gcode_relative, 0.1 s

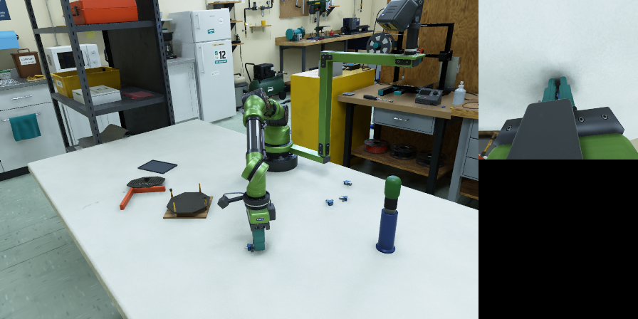R 441 371 14, 0 0 -100, 55 84 0, 11. Camera 946 965 590, -56 -73 -38, -77 63 -6

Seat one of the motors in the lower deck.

G91 G1 X2.3 Y-6.1 Z7.7 A0.0 B0.0 C-1.0 S0.0
